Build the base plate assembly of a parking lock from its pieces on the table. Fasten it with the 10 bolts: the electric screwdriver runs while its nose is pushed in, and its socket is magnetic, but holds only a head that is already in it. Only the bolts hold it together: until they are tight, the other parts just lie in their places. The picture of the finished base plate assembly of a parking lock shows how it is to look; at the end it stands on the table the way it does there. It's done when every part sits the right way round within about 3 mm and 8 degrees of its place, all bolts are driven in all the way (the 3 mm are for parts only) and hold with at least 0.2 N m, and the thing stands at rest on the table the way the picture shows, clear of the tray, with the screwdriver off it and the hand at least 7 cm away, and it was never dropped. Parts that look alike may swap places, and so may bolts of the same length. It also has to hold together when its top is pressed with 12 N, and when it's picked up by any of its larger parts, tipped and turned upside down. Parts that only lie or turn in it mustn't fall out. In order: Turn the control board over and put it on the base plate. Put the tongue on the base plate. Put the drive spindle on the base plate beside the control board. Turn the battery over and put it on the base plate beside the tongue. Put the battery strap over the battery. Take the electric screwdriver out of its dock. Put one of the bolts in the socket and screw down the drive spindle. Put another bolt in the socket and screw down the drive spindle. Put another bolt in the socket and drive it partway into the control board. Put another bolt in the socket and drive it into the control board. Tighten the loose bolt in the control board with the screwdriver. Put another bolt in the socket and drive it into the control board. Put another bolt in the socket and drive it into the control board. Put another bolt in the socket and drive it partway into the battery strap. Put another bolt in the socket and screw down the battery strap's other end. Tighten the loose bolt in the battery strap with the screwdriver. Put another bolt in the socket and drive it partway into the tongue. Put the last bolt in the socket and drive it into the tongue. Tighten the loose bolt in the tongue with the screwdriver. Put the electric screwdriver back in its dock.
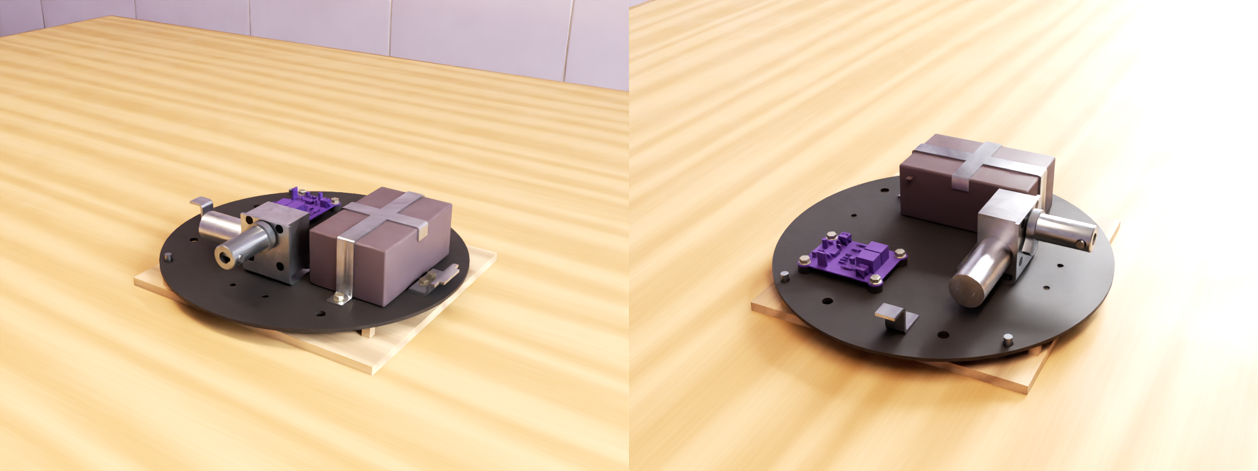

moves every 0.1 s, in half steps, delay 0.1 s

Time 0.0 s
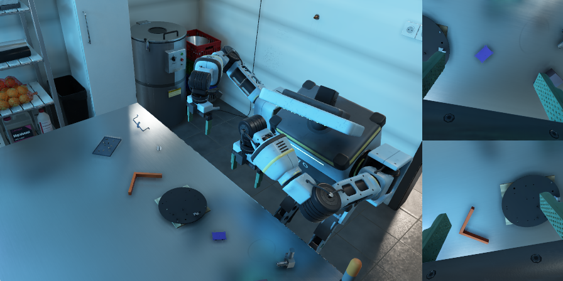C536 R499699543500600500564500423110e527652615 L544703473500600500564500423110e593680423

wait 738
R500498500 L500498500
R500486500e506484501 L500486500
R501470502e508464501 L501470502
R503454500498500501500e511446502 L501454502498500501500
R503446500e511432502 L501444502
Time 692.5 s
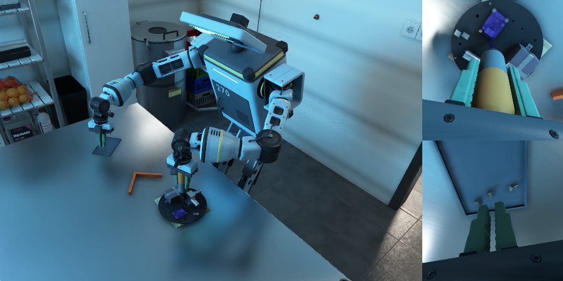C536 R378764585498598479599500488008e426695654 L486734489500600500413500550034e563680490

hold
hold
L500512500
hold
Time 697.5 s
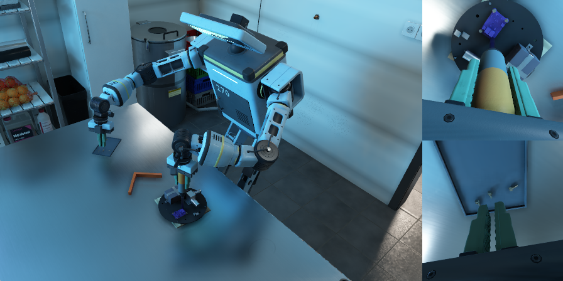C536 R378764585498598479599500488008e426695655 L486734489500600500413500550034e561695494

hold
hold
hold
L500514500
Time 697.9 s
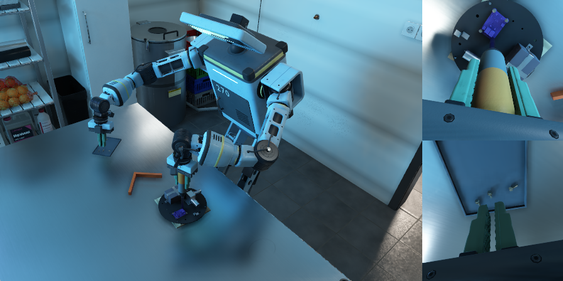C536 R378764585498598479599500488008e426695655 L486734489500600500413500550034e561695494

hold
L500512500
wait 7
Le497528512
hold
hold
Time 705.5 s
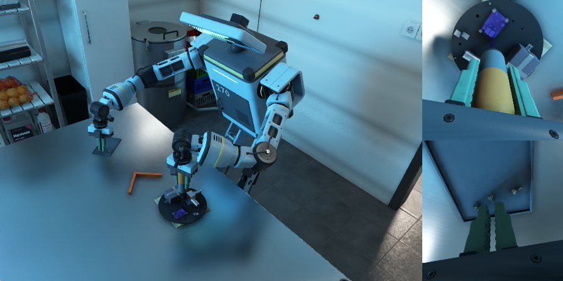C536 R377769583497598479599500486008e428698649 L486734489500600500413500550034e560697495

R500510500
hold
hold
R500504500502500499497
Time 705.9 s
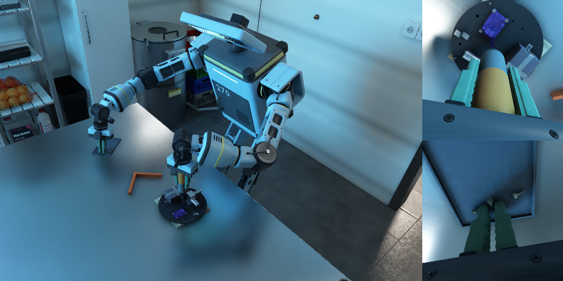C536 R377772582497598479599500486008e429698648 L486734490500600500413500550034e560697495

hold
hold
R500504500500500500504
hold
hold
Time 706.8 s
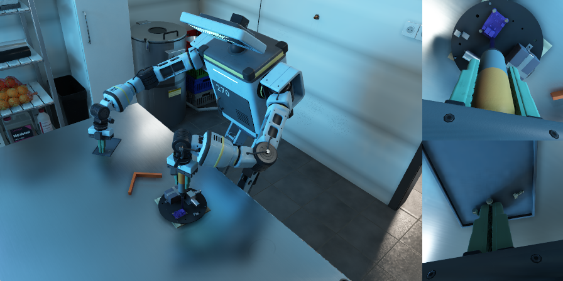C536 R377772582497598479599500486002e429698648 L486734490500600500413500550034e560697495

hold
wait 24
R500498500 L500508500
R500488500502502499500 L500504500e506492495
R503466498500504497500 L501496502
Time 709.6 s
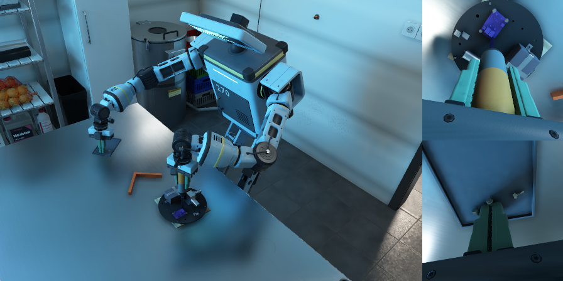C536 R377772582497598479599500486002e429698649 L486734490500600500413500550034e560697495

R511448492498508494500 L501486502e506480491
R532452483492524483500 L501474502e504470489
R557462472487542472500 L500452500e500456487
R575476463484558462500 L500436500e498444484
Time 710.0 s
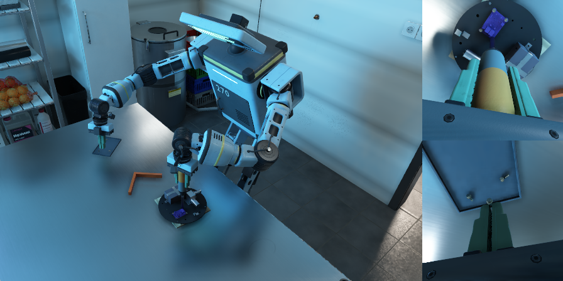C536 R380763580501597477597494477002e427695652 L486731490500600500413500550034e561693493

R585488456485564454500e503518520 L500428500e498434484
R587490452487566450500 L498422504500494500500e496428488
R585486451490566447500 L493424510500484500500e492428493
R589488453494564442500 L485444524500462500500e483438498
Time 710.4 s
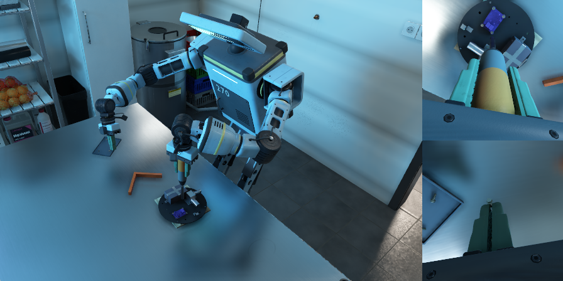C536 R397759571517591462570462440002e427698657 L485716490500600499413500549034e561679490

R588488454497560440500 L473466538500442500500e474458505
R586486455500558437500 L466482548500426500500e467468510
R585484453502556436500 L464492552502414499500
R586486455507554432500 L464498555502410499500e459492519
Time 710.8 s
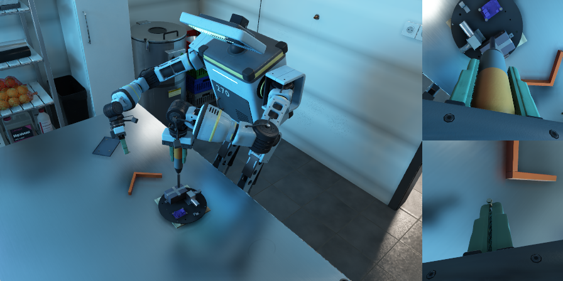C536 R416755561534578448514441420002e430705659 L481707497500600499401500511034e556669491

R585484453508550431500 L461496557500410500500
R587484452511544429500 L459496556500410500500
R588488454515540426500e521534484 L461502557500408500500
R583486455517536430500 L462498556500408500500e458496524
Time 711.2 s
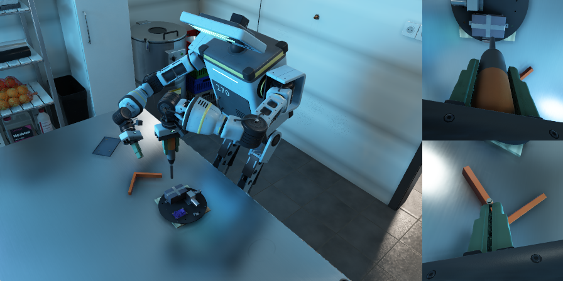C536 R435752550549560437455455423002e434712657 L472707509501600500416501446034e546668495

R576486458517532432500 L463496558500410500500
R559488468513524448500 L463496558500410500500
R536496481509514466500 L464500555500408500500
R516498491505506484500 L463498553500408500500
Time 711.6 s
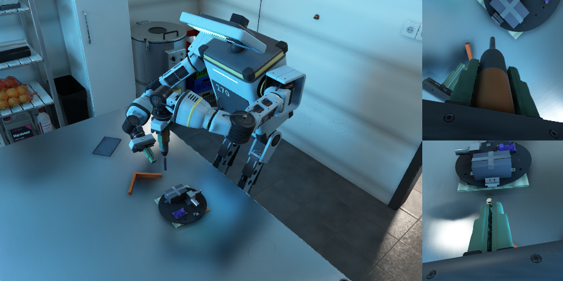C536 R451749541558542430425493434002e439718654 L464707522501600500469501405034e536668502

L463498553500410500500e460496533
L463498553500414500500
L465498549500420500500
L473496538500438500500
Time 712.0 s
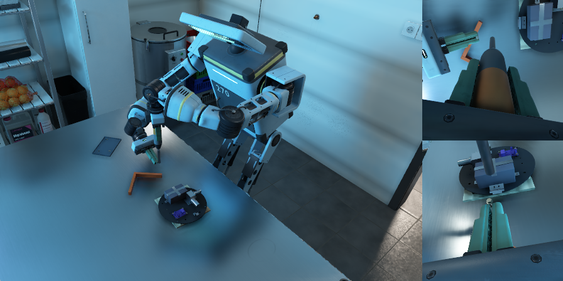C536 R453749540559539429423500436002e440719653 L457707532501600501528500404034e527668509

L484498522500460500500
L494498509500480500500
hold
hold
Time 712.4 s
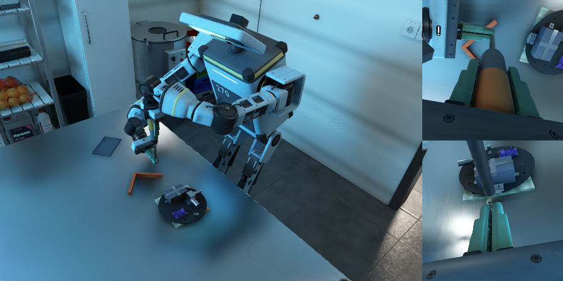C536 R453749540559539429423500436002e440719653 L452707539501600501563500423034e523668514

hold
hold
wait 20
L500500503498498501500
L501502504497498500500
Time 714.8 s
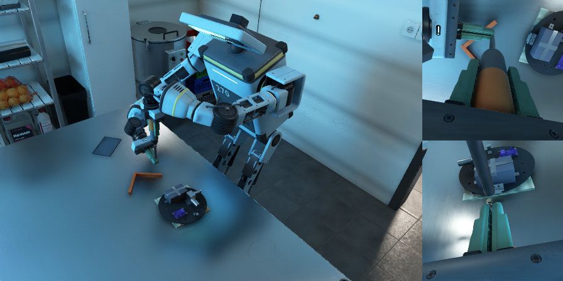C536 R453749540559539429423500436002e440719653 L452707539501600501564500423034e523668514

L502506506496500498500
R501498502 L502508506
L501506504499500498500
R500500500 L500502503
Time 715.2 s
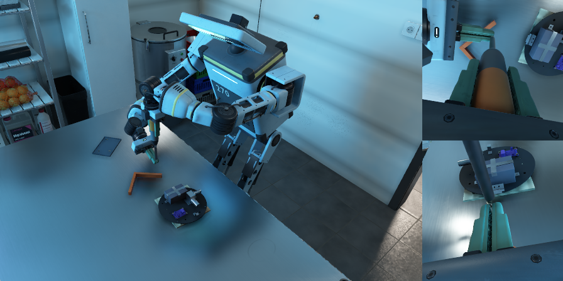C536 R453749540559539429423500436002e440719653 L452709540502600499564498424034e522669514

hold
hold
L500498500
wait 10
L500500500
L502502499
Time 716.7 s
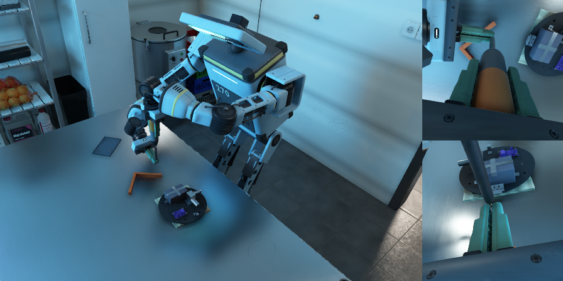C536 R453749540559539429423500436002e440719653 L452709541502600499565497424034e522669515

L503502500500512500500
L501500502500528500500
L500500500500546500500
L500500500502558499500
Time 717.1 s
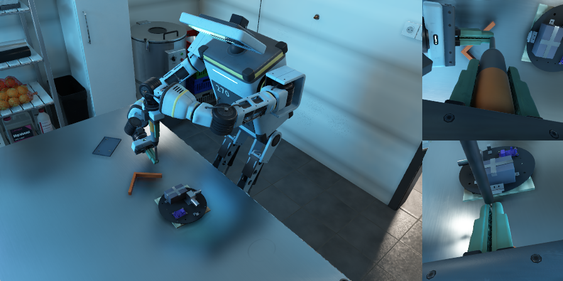C536 R453749540559539429423500436002e440719653 L452710541502600498557497418034e522669514

L499500498502562499500
L500498500502564499500
R501500502499500498504 L500498500502564499500
L500498500502564499500
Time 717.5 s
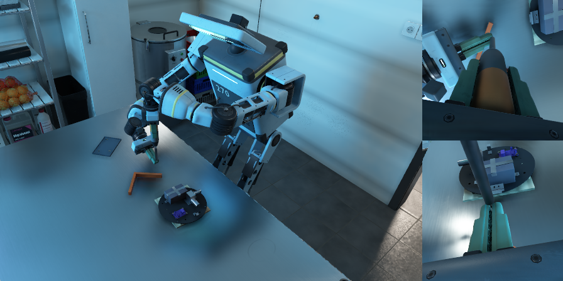C536 R453749540559539429423500436002e440719653 L452710540503600499508498400034e522670515

R500500500500500500500 L500498500503564500500
L500498500501566502500
L500500500502566499500
L500500500502564499500
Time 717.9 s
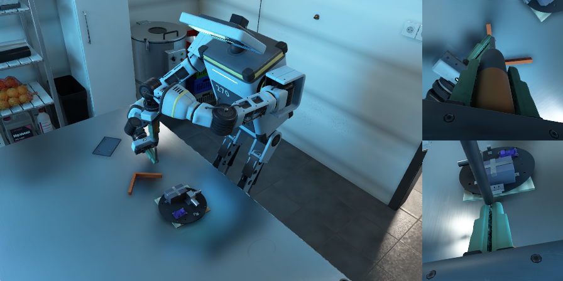C536 R453749540559539429423500436002e440719653 L452710540502600499460500408034e522670514

L500500500502564499500
L500500500502564499500
L500500500502558499500
L500500500502550499500
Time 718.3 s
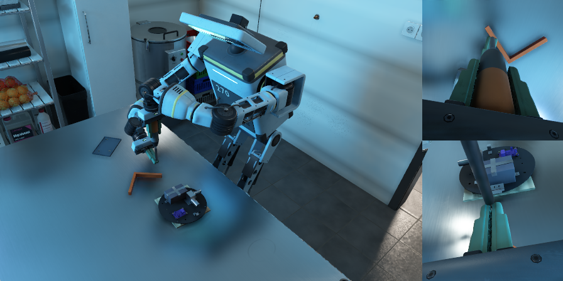C536 R453749540559539429423500436002e440719653 L452710540503600499423501437034e522670515

L500498500502532499500
hold
hold
L500500500500500500500
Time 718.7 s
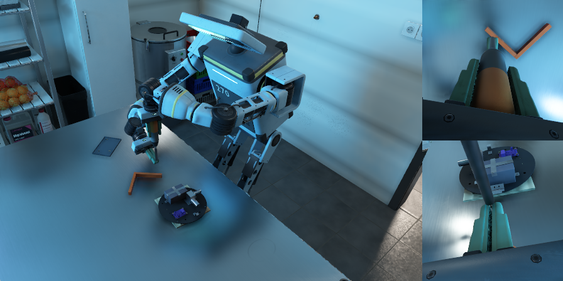C536 R453749540559539429423500436002e440719653 L452710540503600499412502453034e522670515

Le496540511
hold
hold
hold
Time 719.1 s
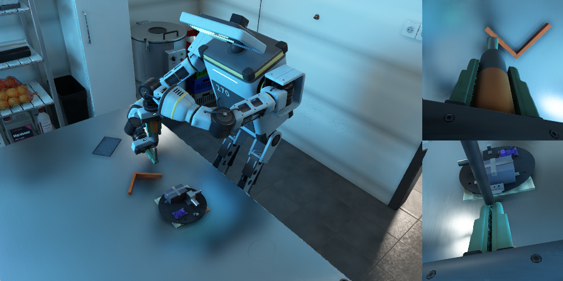C536 R453749540559539429423500436002e440719653 L452710540503600499412502453034e521675516

hold
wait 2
R500500500500500500514
R500500500500500500513
hold
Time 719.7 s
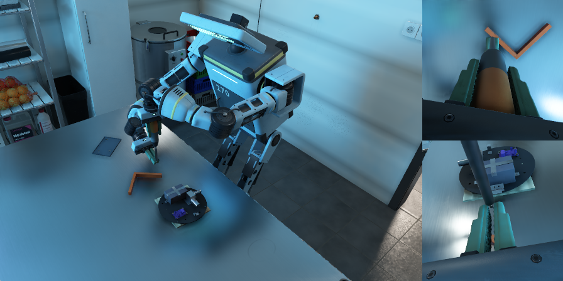C536 R453749540559539429423500436006e440719653 L452710540503600499412502453034e521675516

hold
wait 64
L501496502
R496496505 L501490502
R490492513 L502482499e502482496
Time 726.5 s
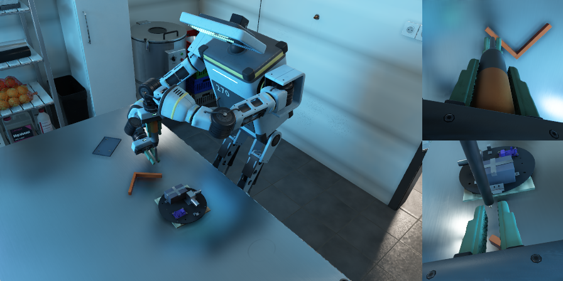C536 R453749540559539429423500436015e440719653 L452710540503600499412502453034e521675516

R475490526500500503500 L505478486500512500500e509470486
R463488541500498507495 L510480467502528499500e518464477
R449496551506494518500 L518492444504550499500e533462465
R433508558509490528500 L525506424504570499500
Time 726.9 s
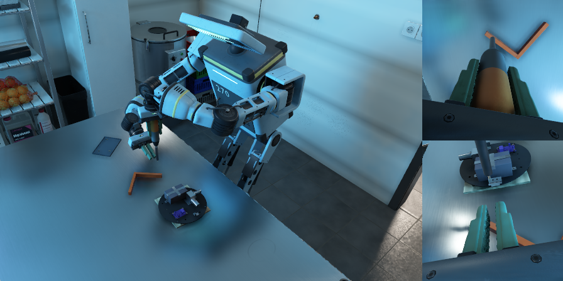C536 R446747547558542430424497435010e438718658 L454707535503600499406503466034e523670513

R425518564512486536500 L528518411504582499500e546498458
R421524567515484539500 L529524408504586499500
R417520565515484539500e476456518 L529518408504588502500
R415522567515482539500 L530520410504588502500
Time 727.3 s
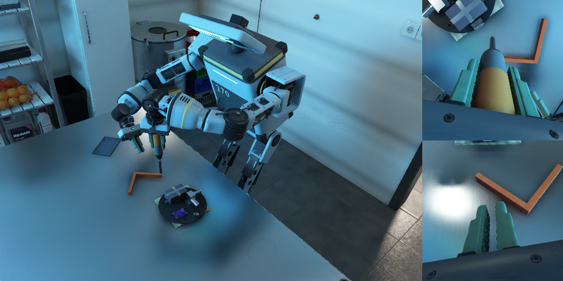C536 R430751561550563440433484427010e432710664 L460711516503600501404503527034e532668505

R416524568516480538500 L529526418503578500500
R418526567518480537500 L524534432503564500500
R415522569518478537500 L515536456503542500500
R416520571519476536500 L508540481500522500500
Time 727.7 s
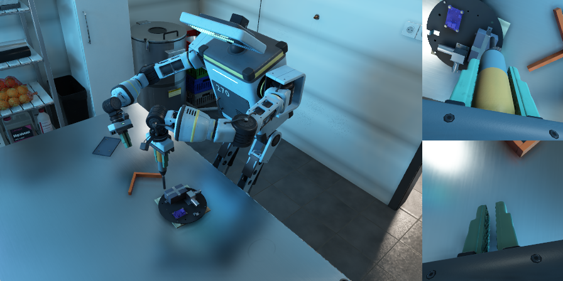C536 R412756576537582456451477416010e429702667 L465717499503600502431501572034e540671499

R417518570521476534500e487470500 L502536496500508500500
R417518570522476533500 L500522500
R419516571523474530500 L500510500
R420516570523474530500 L500502500
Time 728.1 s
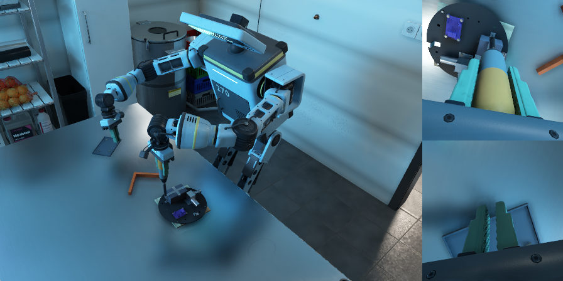C536 R394760591522594475473482406010e426696667 L466725498503600502435500576034e541675499

R419516566524474529500
R423518563525476526500
R439512549518480521500e496486485
R460508533512486513500
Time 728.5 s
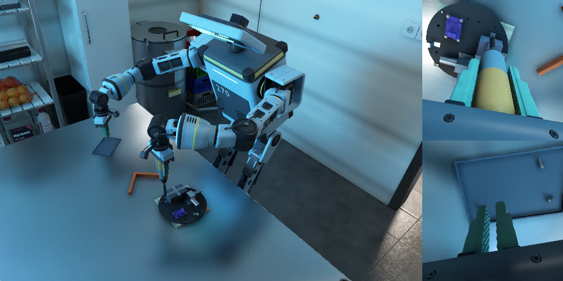C536 R377764606505600495494495400010e425693664 L466725498503600502435500576034e541675499

R479502516506494508500
R495504504502498503500
R500500500
hold
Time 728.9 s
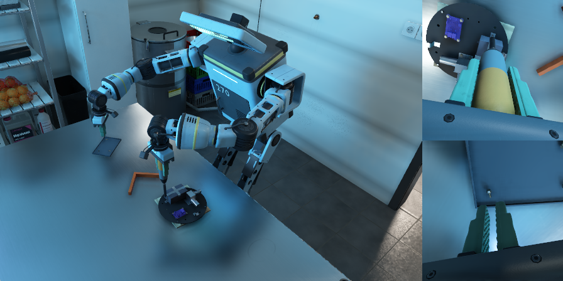C536 R373764609500600499499499400010e425692663 L466725498503600502435500576034e541675499

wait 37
L500500500
L501510502
L501520502
L501524502
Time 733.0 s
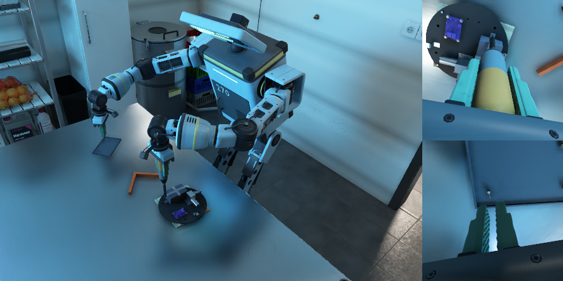C536 R373764609500600499499499400010e425692663 L466726498503600502435500576034e541675499

L500522503
L500514503
L501506502
L501502502
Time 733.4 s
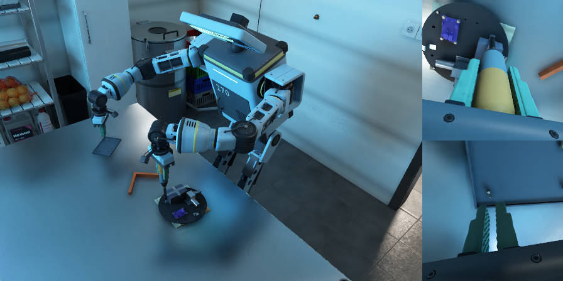C536 R373764609500600499499499400010e425692663 L466730499503600503435500576034e541678499

hold
hold
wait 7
L502498499
hold
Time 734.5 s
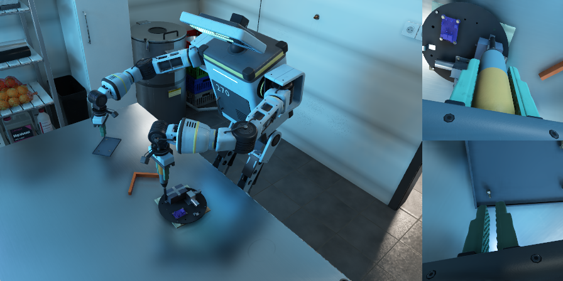C536 R373764609500600499499499400010e425692663 L466731499503600502435500576034e541678499

L500500500
L500500500
L500500500
L500500500
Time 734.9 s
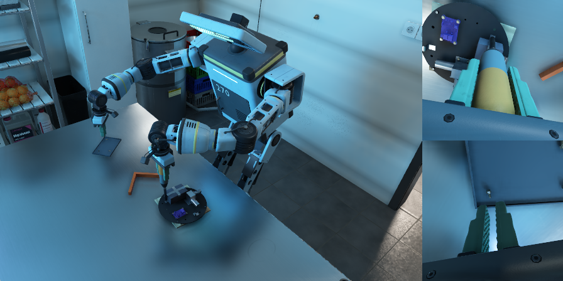C536 R373764609500600499499499400010e425692663 L466732499503600502435500576034e541678499

hold
hold
hold
hold
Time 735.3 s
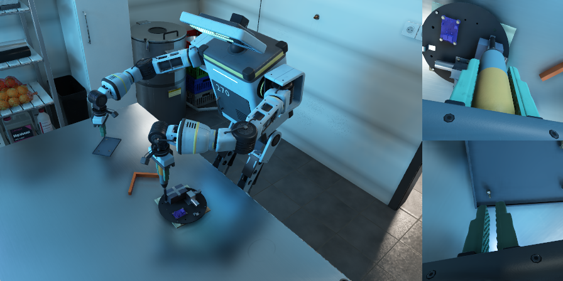C536 R373764609500600499499499400010e425692663 L466732499503600502435500576034e541678499

hold
hold
hold
hold
hold
hold
L500500500
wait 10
L500500500
L501502502
